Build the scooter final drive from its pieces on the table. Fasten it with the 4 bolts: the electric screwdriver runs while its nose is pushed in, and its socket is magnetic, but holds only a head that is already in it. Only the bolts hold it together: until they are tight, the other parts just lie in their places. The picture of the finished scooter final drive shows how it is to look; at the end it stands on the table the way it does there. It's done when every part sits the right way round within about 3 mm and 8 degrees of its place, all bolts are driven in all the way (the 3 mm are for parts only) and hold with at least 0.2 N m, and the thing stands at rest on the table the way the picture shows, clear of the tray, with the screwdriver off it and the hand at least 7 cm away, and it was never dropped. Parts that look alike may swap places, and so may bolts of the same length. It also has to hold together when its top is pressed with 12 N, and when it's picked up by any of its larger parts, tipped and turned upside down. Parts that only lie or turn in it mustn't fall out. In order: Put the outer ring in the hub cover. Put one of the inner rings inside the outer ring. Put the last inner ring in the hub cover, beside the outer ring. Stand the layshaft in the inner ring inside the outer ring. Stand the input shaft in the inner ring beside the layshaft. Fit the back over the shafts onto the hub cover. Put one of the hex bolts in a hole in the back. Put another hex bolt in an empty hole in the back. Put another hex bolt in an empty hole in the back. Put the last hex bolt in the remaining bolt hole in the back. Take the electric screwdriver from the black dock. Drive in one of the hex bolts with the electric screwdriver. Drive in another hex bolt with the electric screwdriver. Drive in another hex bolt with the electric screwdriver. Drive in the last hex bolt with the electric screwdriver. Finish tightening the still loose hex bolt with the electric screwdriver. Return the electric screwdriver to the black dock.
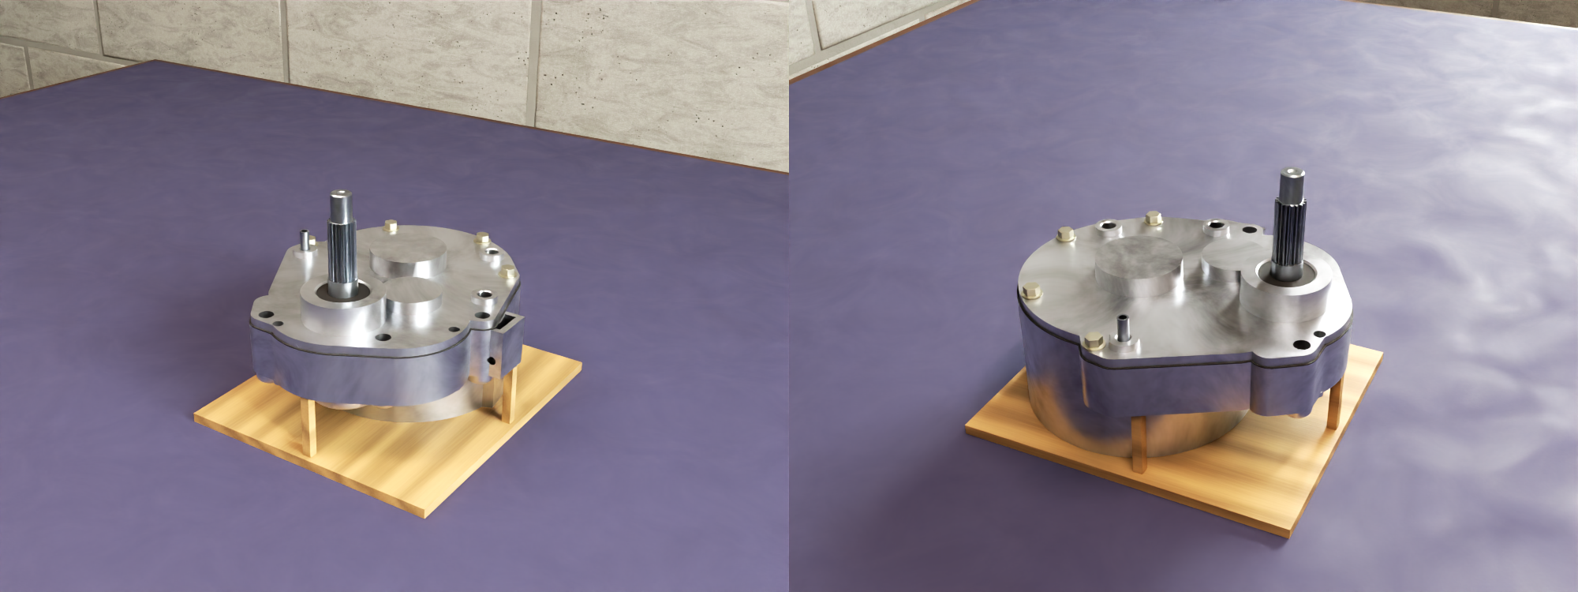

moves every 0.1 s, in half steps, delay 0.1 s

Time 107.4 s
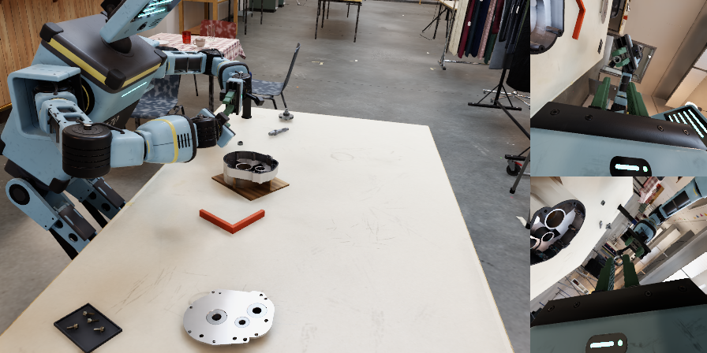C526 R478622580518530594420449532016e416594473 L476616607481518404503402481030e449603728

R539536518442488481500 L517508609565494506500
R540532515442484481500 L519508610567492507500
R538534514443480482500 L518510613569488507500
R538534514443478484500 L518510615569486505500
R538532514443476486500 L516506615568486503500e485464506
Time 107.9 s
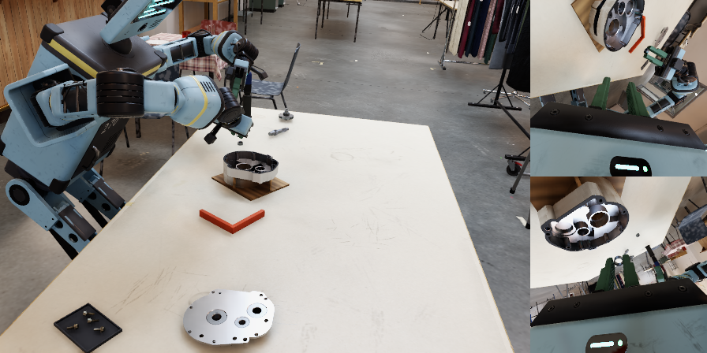C526 R489632584513572568408483535016e431571493 L481618637487570430513431429030e439590735

R538530514444472490500 L517502617568484501500
R538530514445470492500 L517500619567482497500
R538532514446470496500 L515502620565482495500
R538530512446468498500 L515498618562482494500
R537538510449468500500 L513496600554484494500e498482499
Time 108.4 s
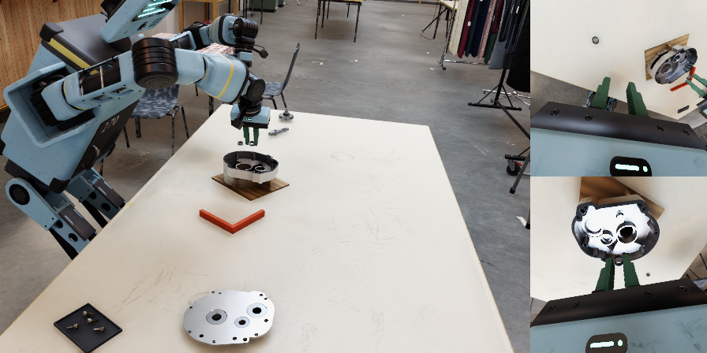C526 R500641588504598522400502508016e443564523 L485618672498599484528486405030e436585736

R533548511455472502500 L510496572540488495500
R525556511468478503500 L507498539526494496500
R513564505480486503500e521558545 L502502516
R506558501492494502500 L500500502e501498498
R500550502e511538502
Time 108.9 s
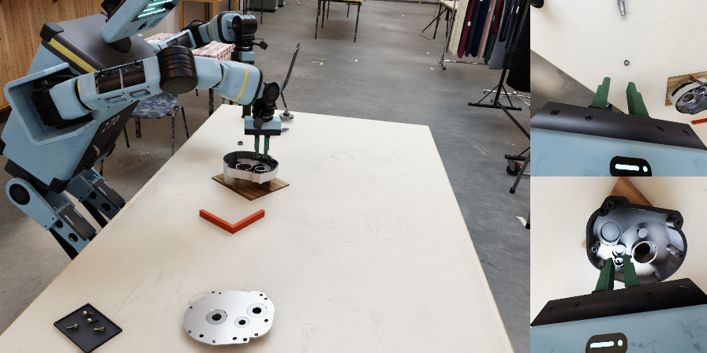C526 R505655589500600500400500493016e449576542 L486618680500600500532500405030e436583736

R502528501 L501496498500500500500
R498516500 L500502500
R500502500
hold
hold
hold
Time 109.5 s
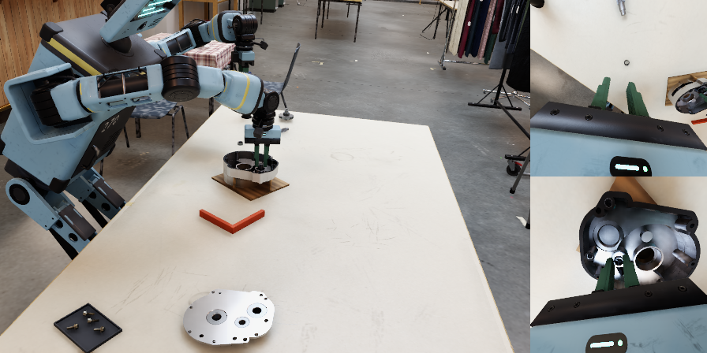C526 R505659589500600501400500493016e450579542 L486618680500600500533500405030e436583735

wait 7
R500502500496500501500
R498506500
R499508502496500501500
R500508500
R500508500
R498508500
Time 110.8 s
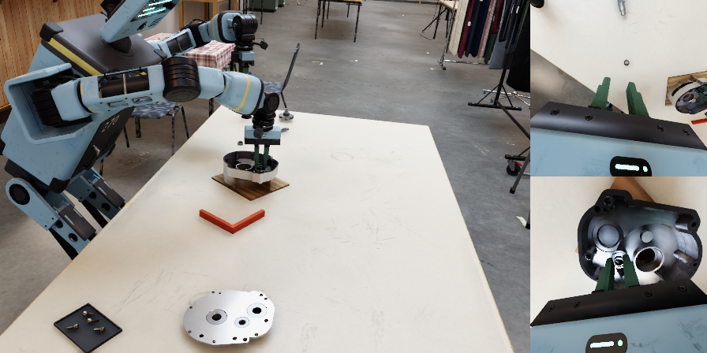C526 R505661590499600498400499493016e450580544 L486618680500600500533500405030e436583735

R498506500
hold
hold
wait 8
R500500500500500500515
R500500500500500500508
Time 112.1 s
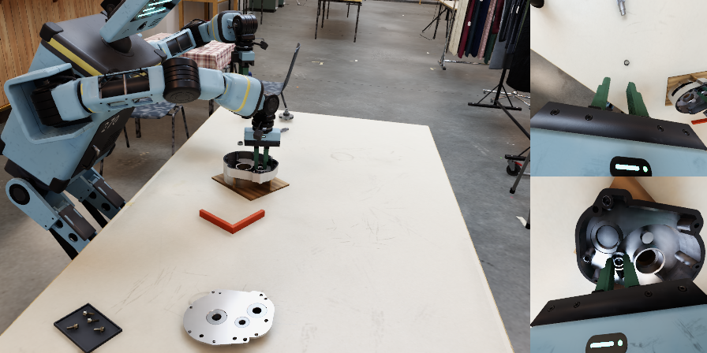C526 R505661590499600498400499493016e450580544 L486618680500600500532500405030e436583735

hold
hold
hold
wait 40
R500490500 L500512498500504500505
R500470500 L501530494500510500500
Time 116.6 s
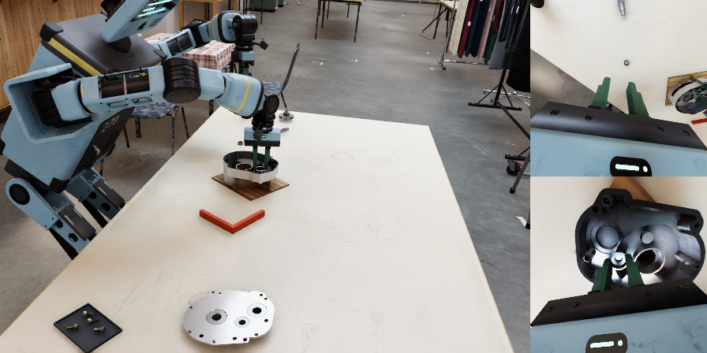C526 R505661590499600498400499493024e450580543 L486618680500600500532500405030e436583736

R500450498 L499552488500520500500
R497436495500498500500 L500574482500530500500
R487434478500494500500 L499592478500536500500
R476442458500490500500 L500598475500538498500e511518495
R465454438500486500500 L500596475500538498500
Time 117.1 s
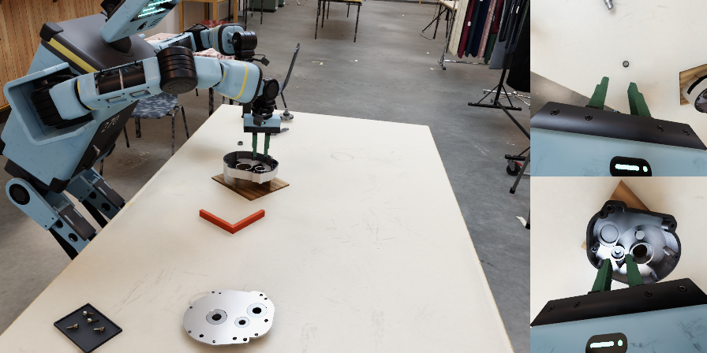C526 R503647586500600498400499490024e447569537 L486637676499600500508500400035e438588735

R457466422500482502500 L499592478500536500500
R452474415500480502500e468478397 L498586482500528500500
R449476413502480501500 L497572488500518498500
R447476412502480501500e455494395 L497560495500510500500
R449476411500478500500e452504400 L498546499
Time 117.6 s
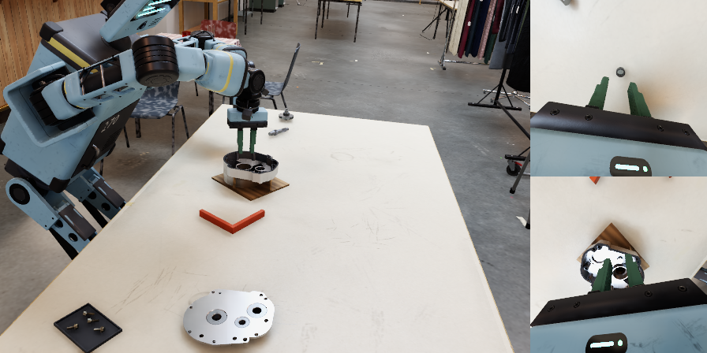C526 R491638565500600499404499473024e437562510 L486660671500600501482500402035e442593733

R450476409498478500500 L500530500
R448474409500480502500e442516407 L500512500500500498500
R446474408500480502500 L500502500e500496500
R446476408500480502500e433526415
R447474412500480502500e433534421
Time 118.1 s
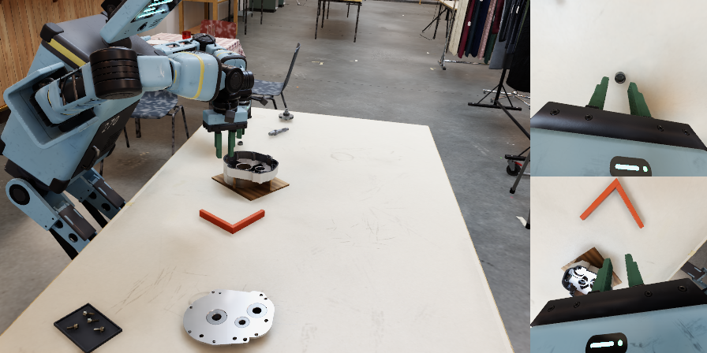C526 R476631540500600499411500454024e420566484 L486665671500600500481500402035e443594733

R449480413500480502500
R452474415500480500500e428534439 L500500500
R451474413498480500500
R451476411498480500500
R450476415500480502500
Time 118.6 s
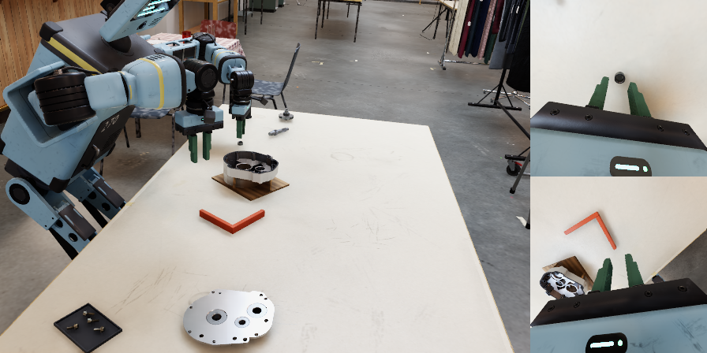C526 R463624516500600500421500438024e399575468 L486665671500600500481500402035e443594733

R451478419500480502500
R453480422500480500500
R462484433500484500500e448532481
R474486451500490502500
R487492470499494502500
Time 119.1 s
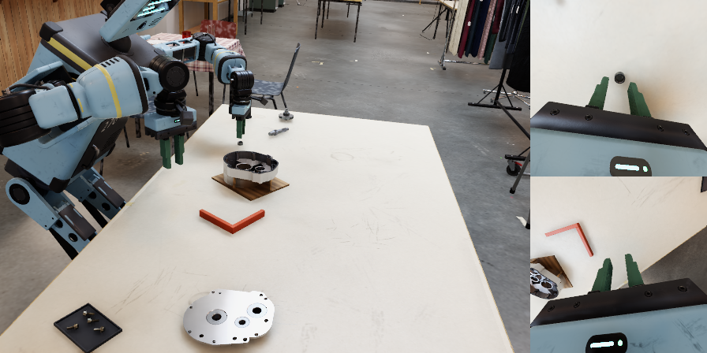C526 R450618495500600501433500425024e383583461 L485665671500600500481500402035e443594733

R495496489
hold
hold
hold
hold
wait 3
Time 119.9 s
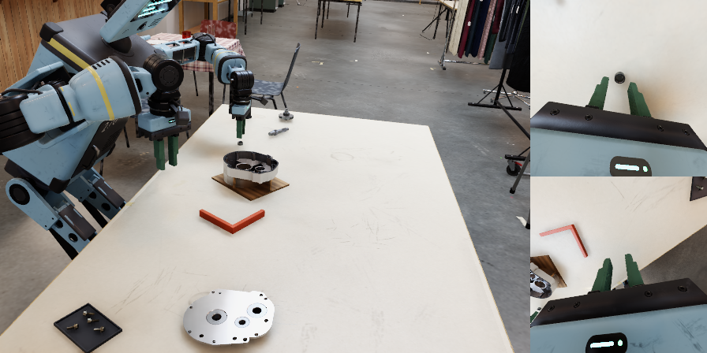C526 R449618493499600500434499425024e383583461 L486665671500600500481500402035e443594733

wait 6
L500504500
L497516497
L497524497
L498524499
L500522498
L501518498
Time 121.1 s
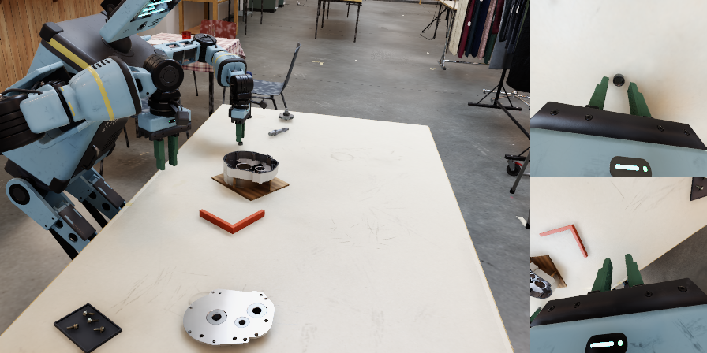C526 R450618493499600500434499425024e383583461 L485670670500600500481500402035e444596732

L502512500
hold
hold
hold
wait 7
L500500500500500500465
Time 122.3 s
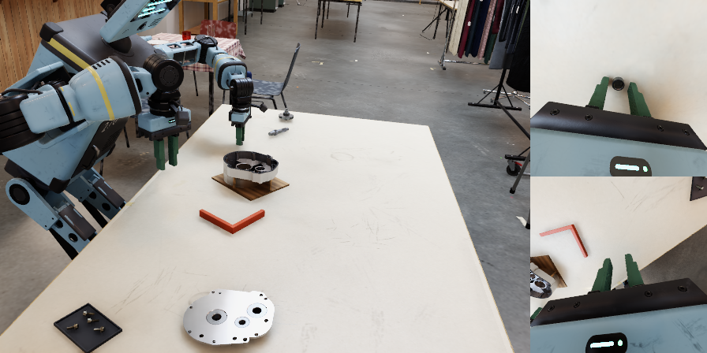C526 R449618493499600500434499425024e383583461 L485672670500600500481500402035e444596732

hold
hold
hold
hold
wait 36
L500486498
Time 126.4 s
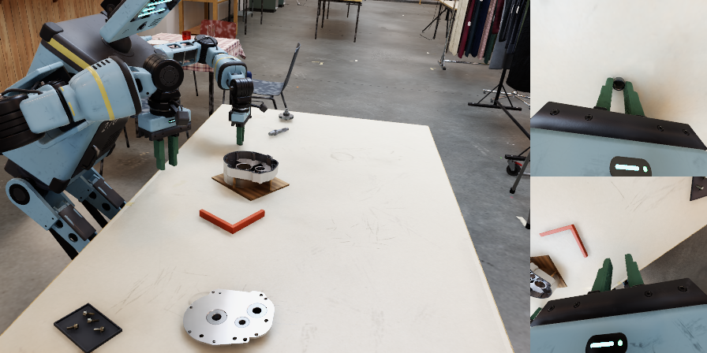C526 R449618493499600500434499425024e383583461 L485672670500600500481500402020e444596732

L501466496
L504452483500502500500
L508446463500506500500e524472478
Re498502500 L516452437500510500500
L521464415500514502500e562472439
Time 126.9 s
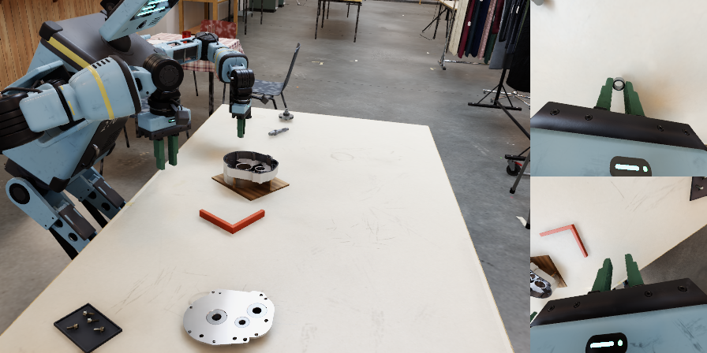C526 R449618493499600500434499425024e382582461 L488660659500600500475500403020e449592728

L523476404500516502500
L527476402500516498500
L523486402500516500500
L526480400498516500500e552484414
Re500506498 L526482400498518500500
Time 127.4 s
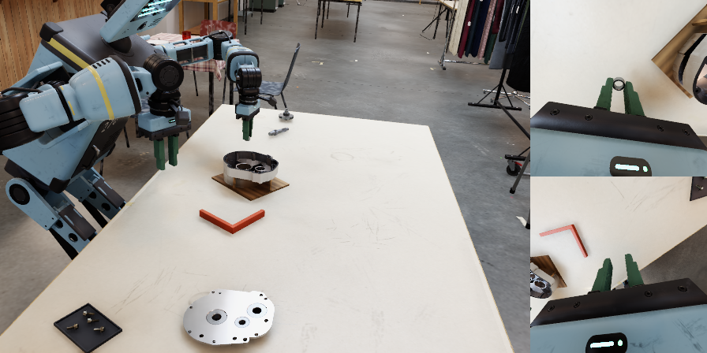C526 R449618493499600500434499425024e382582461 L494654635499600501462500407020e466586705

L527482402500518498500
L525484402500516500500e534490406
L526478398500516498500
L524482398500516498500
L522484400500516500500
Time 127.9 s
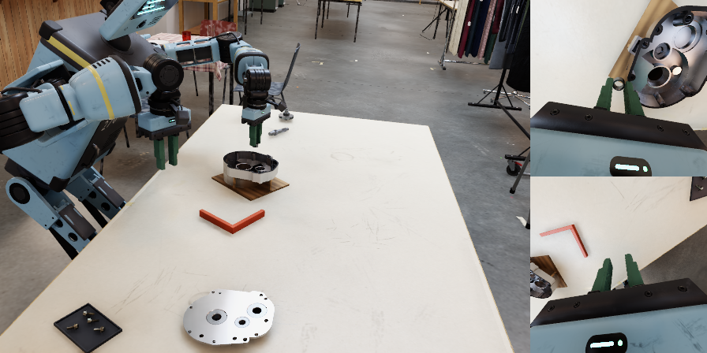C526 R449618493499600500434499425024e383582461 L502649605500600501447501415020e475584679

L525480402498516500500
L523480402500516498500
L520490409500516498500
L517508420500514498500
L512532446500508498500
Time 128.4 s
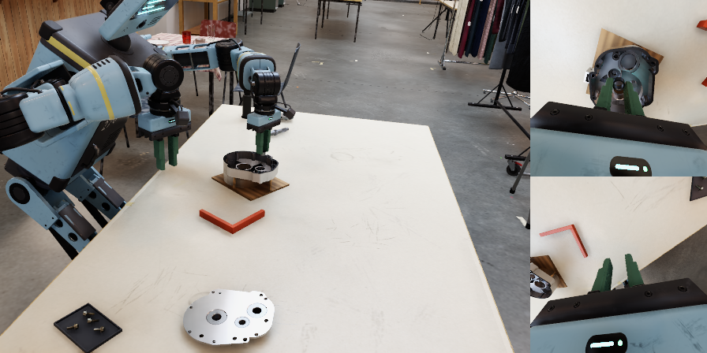C526 R449618493499600500434499425024e383582461 L507646583499600501436500423020e475586652

L508552472500504498500
L506556490
L504548499
L502528501
L500510500
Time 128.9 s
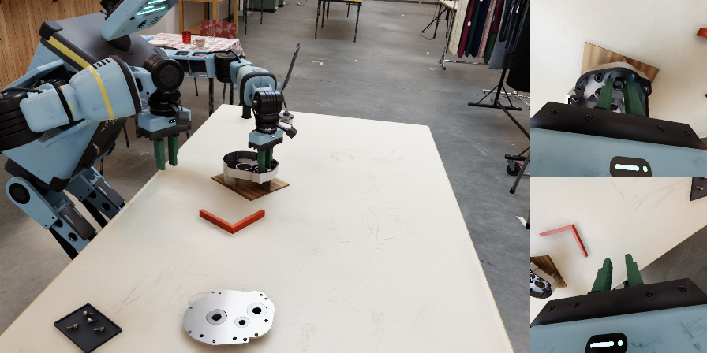C526 R450618493499600500434499425024e383582461 L508658579500600501435501424020e475593648

hold
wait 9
L500502500
L498506500
L498508500
L500508500
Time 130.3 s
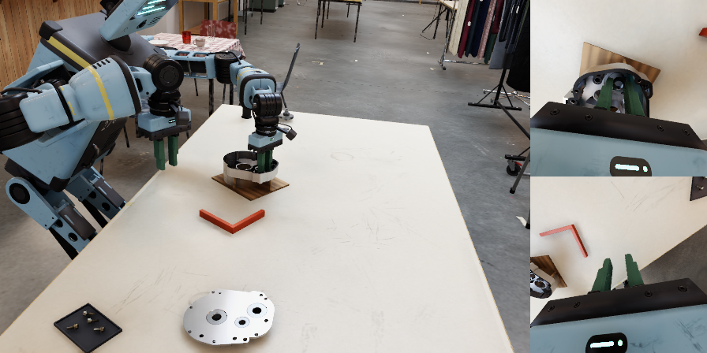C526 R449618493499600500434499425024e382582461 L508660579500600501435501424020e475594648

L502508500
L502508500
L500508500
hold
hold
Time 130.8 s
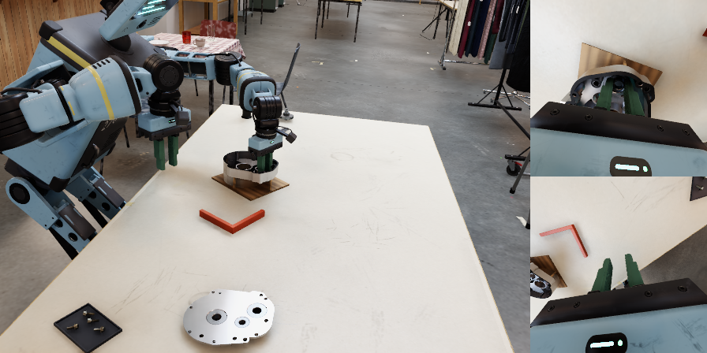C526 R449618493499600500434499425024e383582461 L508661579500600501435501424020e475595647

hold
hold
hold
hold
hold
L500500500500500500514
L500500500500500500504
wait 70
L500492500
L500474500
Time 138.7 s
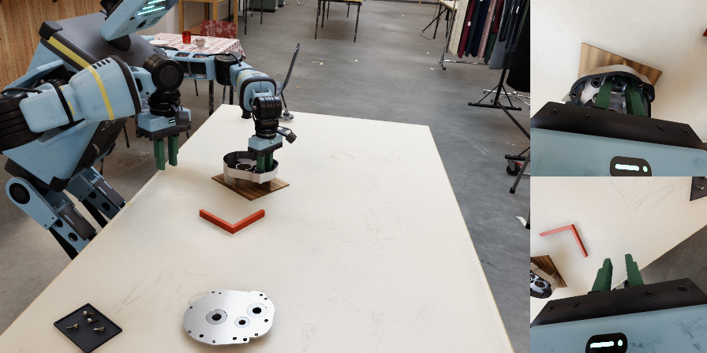C526 R449618493499600500434499425024e383582461 L508661579500600501435501424024e475595647

L500456500
L500440502
L499438502
L500448502
L500464500
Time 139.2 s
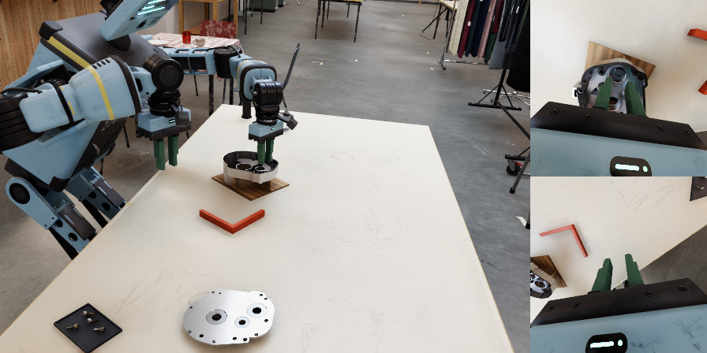C526 R449618493499600500434499425024e382582461 L508648579500600501435501424024e475587648

L500482500
L500496500
hold
hold
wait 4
B500502500
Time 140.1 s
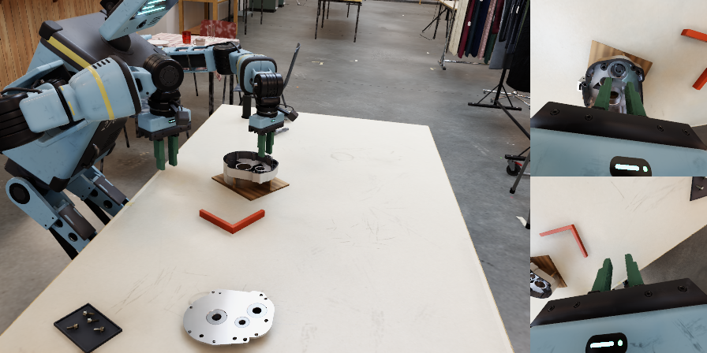C526 R449618493499600500434499425024e383582461 L508645579500600501435501424024e474586648

B500505500
B500510500
B500514500
B500518500
B500522500
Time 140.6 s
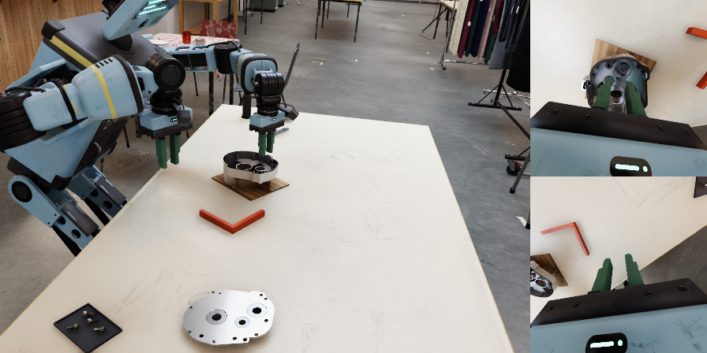C526 R450618498499600500434499425024e384582467 L509645584500600501435501424024e475586654

B500525500
B500528500
B500531500
B500533500
B500534499
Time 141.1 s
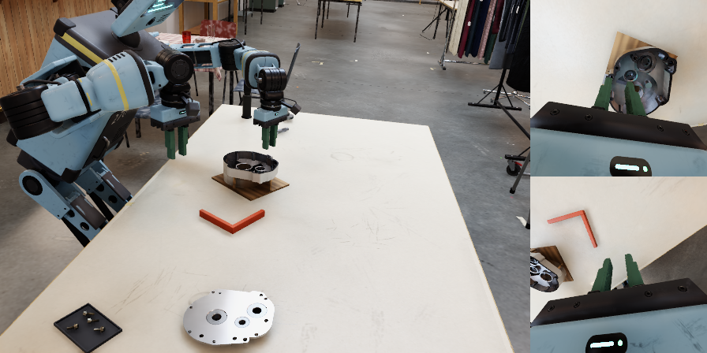C526 R453618513499600500434500425024e387582482 L512645598500600501435501424024e479586670

B500536499
B500537500
B500538500
B500538500
B500537500
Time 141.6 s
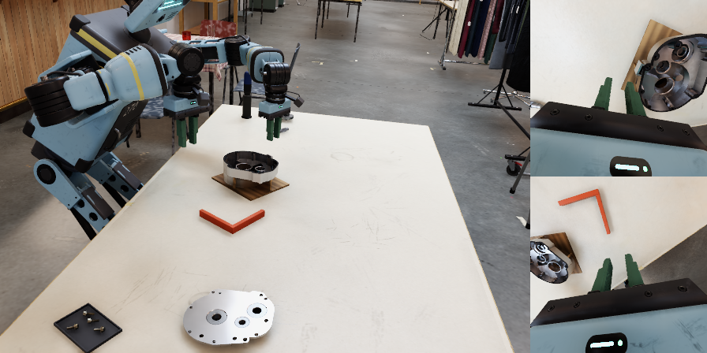C526 R458618534499600500434499425024e390582502 L516645620500600501434501424024e483586689

B500536500
B500535500
B500534500
B500531500
B500528500
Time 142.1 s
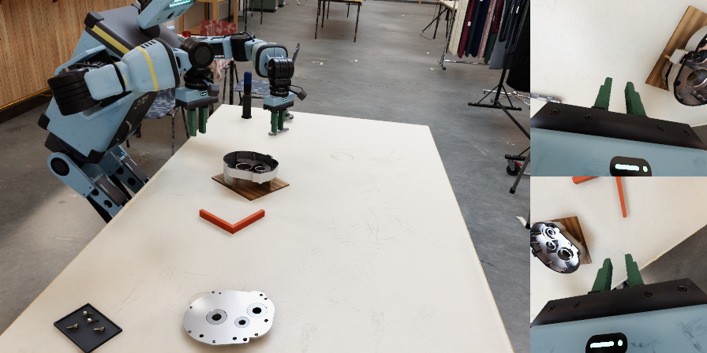C526 R461618551499600500434499425024e394582521 L519645637500600501435501424024e486586708

B500525500
B500522499
B500519499
B500515500
B500510500
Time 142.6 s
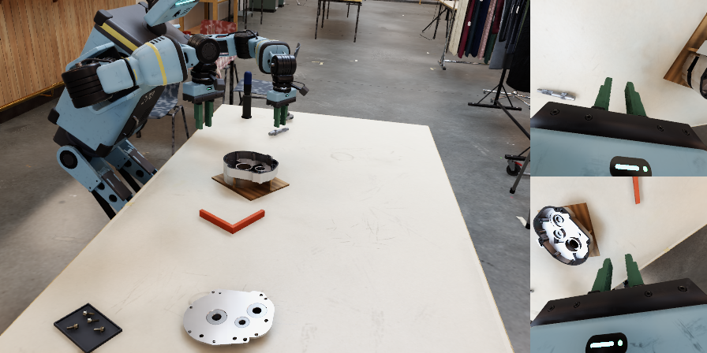C526 R463618564499600500434499425024e396582532 L522645650500600500434501425024e489586719

B500506500
hold
hold
hold
hold
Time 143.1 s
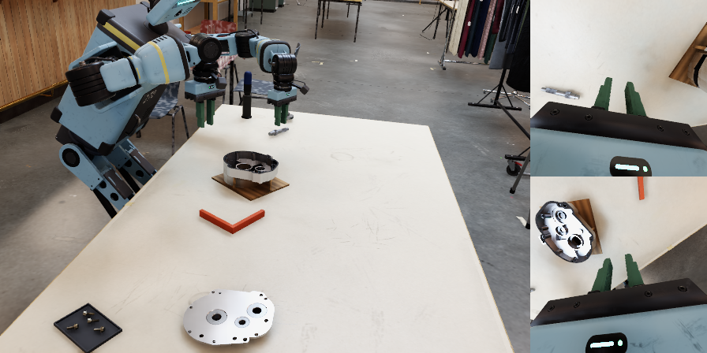C526 R464618565499600500434499425024e397582533 L522645651500600501434501425024e489586720

hold
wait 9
L500500502500500500505
L502500518500498500500
L503500538500494500500
L507500566500490500500
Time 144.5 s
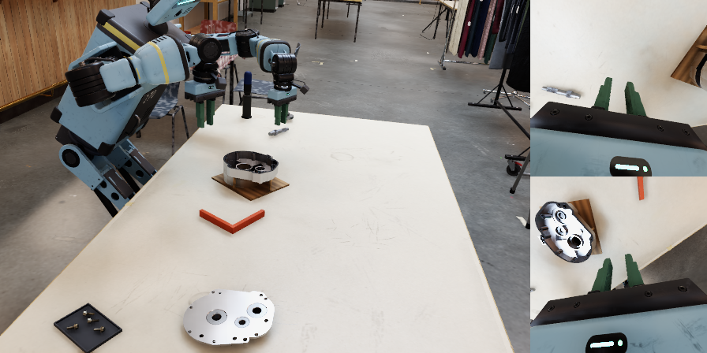C526 R464618565499600500434499425024e397582533 L523645657500600501437501423024e490586725

L510502588500486500505
L510500598500486500505
L511496600500486502497
L511498602500484502500
L511502602500484500500
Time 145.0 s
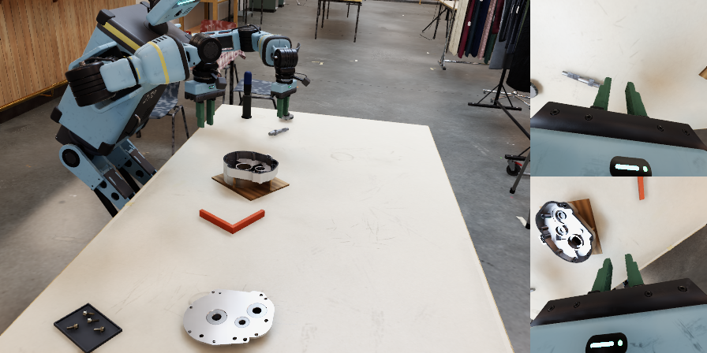C526 R464618565499600500434500425024e396582533 L526644684500600500448501414026e490585749

L512502604500484500500e481496586
L512498606500484502500
L514498604500484502500
L515500601500486500500
L513502602500486500500
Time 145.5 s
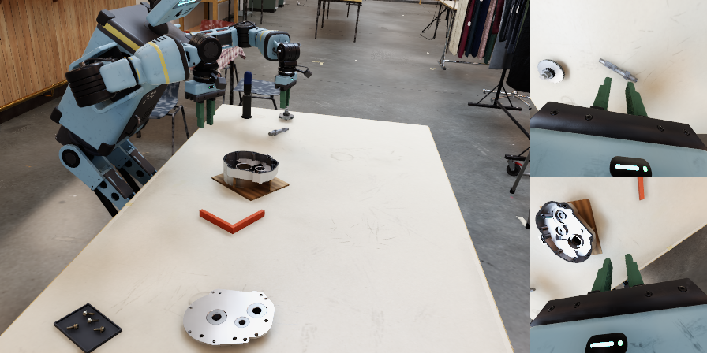C526 R464618565499600500434500425024e397582533 L529645712500600500461500408026e483585772

L511502602502484500500
L514500604502484500500e466500559
L516498603500484502500
L515500599500484502500
L512506596500486500500
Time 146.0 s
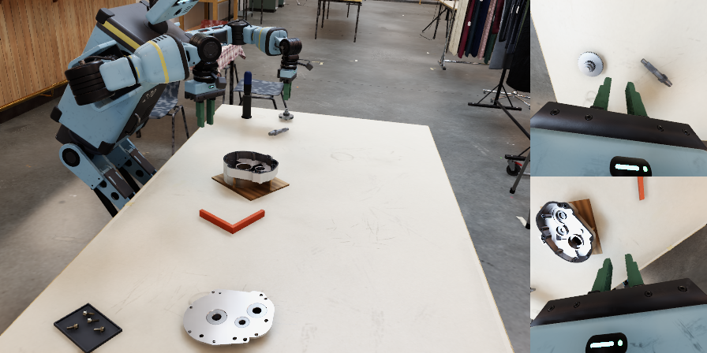C526 R464618565499600500434499425024e396581533 L533645740499600500475500403026e474587787

L510518578500488500500
L505538556500492500500
L503544530502496500500
L500536510
L500522500
